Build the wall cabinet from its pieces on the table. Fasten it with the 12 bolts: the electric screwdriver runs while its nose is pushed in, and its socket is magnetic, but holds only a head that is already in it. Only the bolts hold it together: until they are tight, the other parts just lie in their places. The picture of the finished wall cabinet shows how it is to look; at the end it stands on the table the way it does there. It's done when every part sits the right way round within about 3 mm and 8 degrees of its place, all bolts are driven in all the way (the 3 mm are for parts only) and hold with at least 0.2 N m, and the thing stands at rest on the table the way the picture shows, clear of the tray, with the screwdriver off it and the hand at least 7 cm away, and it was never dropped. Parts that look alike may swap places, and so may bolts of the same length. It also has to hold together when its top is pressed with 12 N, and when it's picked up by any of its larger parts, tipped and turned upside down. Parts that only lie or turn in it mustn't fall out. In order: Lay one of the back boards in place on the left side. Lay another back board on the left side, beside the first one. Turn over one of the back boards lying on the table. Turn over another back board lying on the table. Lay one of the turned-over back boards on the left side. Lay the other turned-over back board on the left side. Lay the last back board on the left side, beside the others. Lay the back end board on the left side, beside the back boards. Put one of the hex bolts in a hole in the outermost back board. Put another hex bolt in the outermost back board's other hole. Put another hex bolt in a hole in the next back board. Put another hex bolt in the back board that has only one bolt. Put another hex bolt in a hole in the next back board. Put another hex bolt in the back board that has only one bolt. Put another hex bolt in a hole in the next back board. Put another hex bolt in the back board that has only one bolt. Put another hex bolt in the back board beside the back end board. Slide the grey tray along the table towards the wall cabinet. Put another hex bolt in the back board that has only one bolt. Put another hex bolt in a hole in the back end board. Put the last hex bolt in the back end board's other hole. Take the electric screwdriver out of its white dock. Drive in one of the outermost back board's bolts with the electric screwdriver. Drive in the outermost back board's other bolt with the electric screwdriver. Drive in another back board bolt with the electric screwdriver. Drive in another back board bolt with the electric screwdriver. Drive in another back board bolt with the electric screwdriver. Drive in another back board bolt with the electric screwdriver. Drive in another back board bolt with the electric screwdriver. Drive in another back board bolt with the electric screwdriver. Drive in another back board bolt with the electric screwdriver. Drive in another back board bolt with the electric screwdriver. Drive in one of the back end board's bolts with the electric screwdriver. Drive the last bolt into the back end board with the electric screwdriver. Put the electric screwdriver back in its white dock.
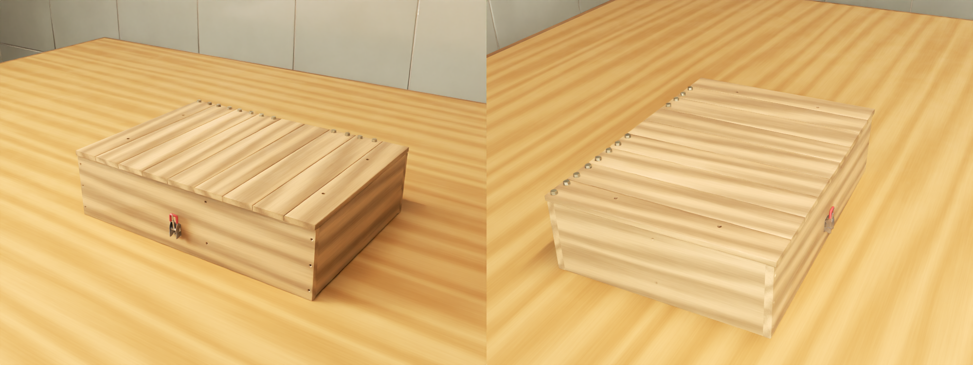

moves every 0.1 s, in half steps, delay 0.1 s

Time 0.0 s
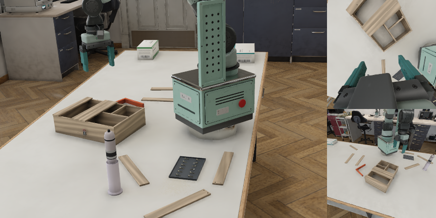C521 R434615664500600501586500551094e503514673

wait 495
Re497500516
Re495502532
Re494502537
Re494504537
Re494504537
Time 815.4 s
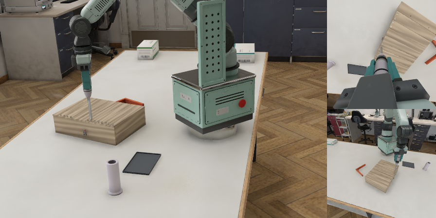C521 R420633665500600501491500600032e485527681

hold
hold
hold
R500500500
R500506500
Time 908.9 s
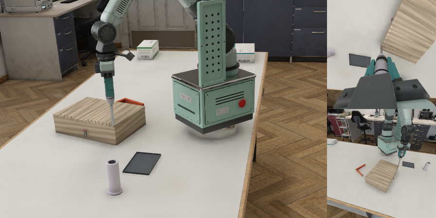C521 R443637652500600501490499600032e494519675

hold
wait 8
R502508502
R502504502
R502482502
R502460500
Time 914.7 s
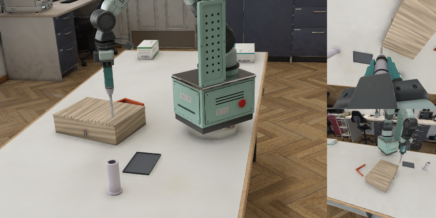C521 R444626649500600501492499600032e501515676

R508486402500508500500
R508488402498508500500
R511488396498510500500
R513490397500510500500e486516461
R511490394500510500500
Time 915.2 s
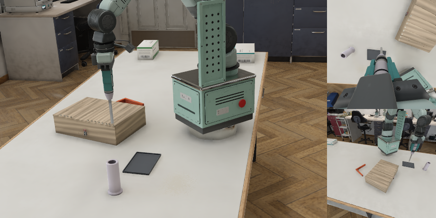C521 R446622623500600500500500600032e500517665

R508488390498510500500e477526458
R506488388498510500500e473530455
R507490394500510500500e473536455
R510492390500510500500e474540449
R510494392500512502500
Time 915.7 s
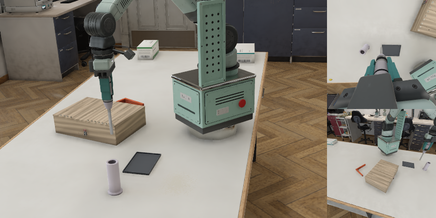C521 R448620594500600501510499600032e494524654

R512494392498510502500
R510494402498508500500
R506504424500508500500
R504520450
R502536474
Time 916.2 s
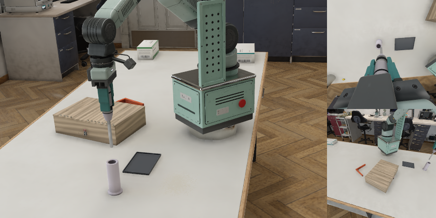C521 R451620570500600501518499598032e491535637

R500546490498502500500
R500552498
R500556500
R500562500
R500568500
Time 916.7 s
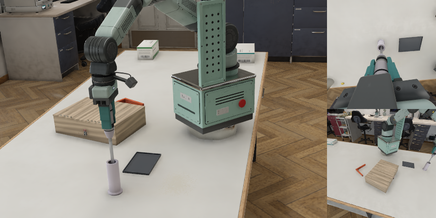C521 R451632567500600500519500598032e488541633

R500568500
R500564498
R500554500
R500540502
R500518500
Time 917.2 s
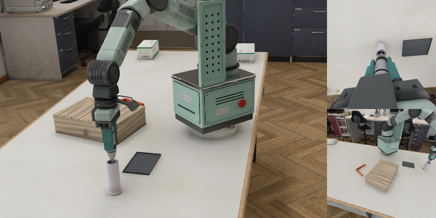C521 R451651567500600500519500598032e485549629

hold
R500498500
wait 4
R500500500
R500502500
R500506500
R500508500
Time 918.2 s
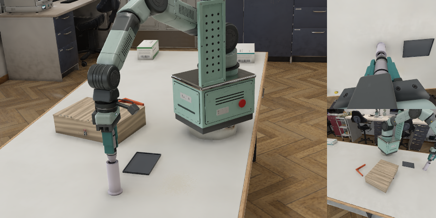C521 R451653568500600500519500598032e484551628

R498510502
R498512500
R500512500
R502510500e494508501
R500498500500500500500
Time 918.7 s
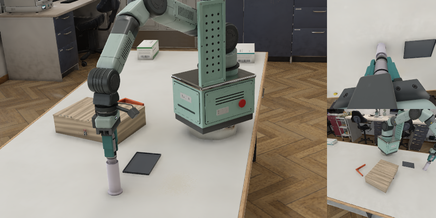C521 R451656567500600499519501598032e484552628

hold
hold
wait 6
R500500502502500500524
hold
hold
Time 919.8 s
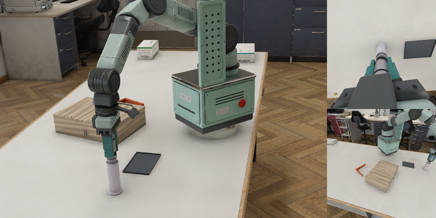C521 R451656567500600500519500598033e483553628

hold
hold
hold
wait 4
R500496500
R500480500
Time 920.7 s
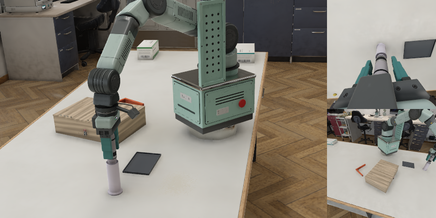C521 R451656568500600500519500598056e483553628

R500458498
R500436498
R502420498
R502410500
R502412500
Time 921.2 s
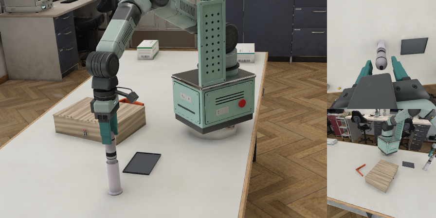C521 R451641567500600500519500598056e486546630

R500434502
R500462502
R500484502
hold
R500500500
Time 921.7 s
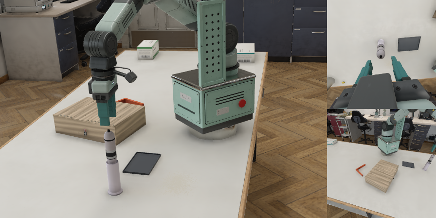C521 R451628568500600500519500598056e489540633

hold
hold
hold
hold
hold
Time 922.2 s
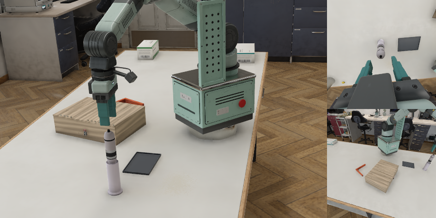C521 R451628568500600500519500598056e489540633

hold
hold
hold
hold
hold
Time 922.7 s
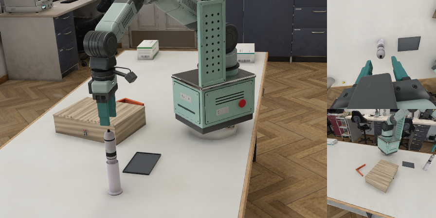C521 R451628568500600500519500598056e489540633

done
